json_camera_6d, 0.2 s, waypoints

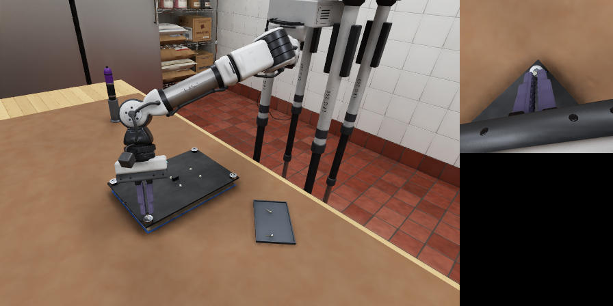R -197 132 657, 7 99 15, -97 10 -20, 6. Base. Camera 529, 6 -85 -52
{"arm": {"position": [-0.197, 0.132, 0.657], "rotation": [0.214, 0.128, -0.968, -0.974, 0.098, -0.202], "gripper": 0.006}, "base": [0.000, 0.000, 0.000]}

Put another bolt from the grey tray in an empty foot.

{"arm": {"position": [-0.196, 0.133, 0.658], "rotation": [0.214, 0.129, -0.968, -0.974, 0.098, -0.203], "gripper": 0.003}, "base": [0.000, 0.000, 0.000]}
